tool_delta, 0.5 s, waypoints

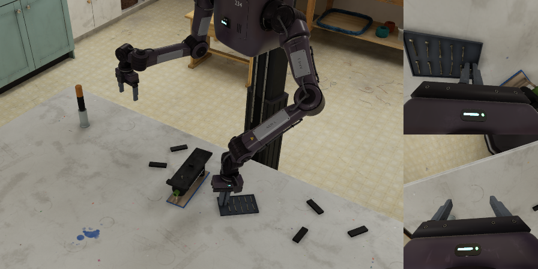R -321 1180 1839, -1 100 0, 72 1 -70, 90. L 98 1314 1291, -12 99 -3, -97 -13 -20, 6. Base. Camera 1332, 1 61 79, 100 -1 0

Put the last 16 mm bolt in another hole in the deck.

R500500500500500500500 L490511466490496516498 B500500500
